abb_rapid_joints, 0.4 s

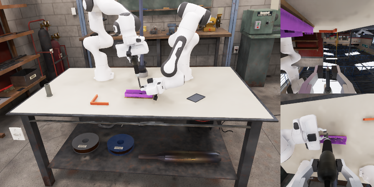R joints 27 6 12 116 6 52 -141, 514 21 305, 1 14 -99, -7 -99 -14, 35. L joints -22 37 37 131 88 54 19, 509 66 106, 0 -97 -23, 100 0 0, 18. Camera 1770 239 674, -89 -14 -43, -13 99 -5
T_ROB_R: MoveAbsJ [27.5,6.4,11.5,116.3,5.8,51.8,-140.6], vmax, fine, tool0;
T_ROB_R: g_MoveTo 35.1;
T_ROB_L: MoveAbsJ [-21.6,36.5,37.1,130.7,88.4,54.4,18.6], vmax, fine, tool0;
T_ROB_L: g_MoveTo 17.8;

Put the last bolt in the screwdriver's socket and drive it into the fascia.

T_ROB_R: MoveAbsJ [27.5,6.3,11.5,116.3,5.9,51.9,-140.6], vmax, fine, tool0;
T_ROB_R: g_MoveTo 0.3;
T_ROB_L: MoveAbsJ [-24.8,34.5,34.9,132.6,84.4,57.8,19.3], vmax, fine, tool0;
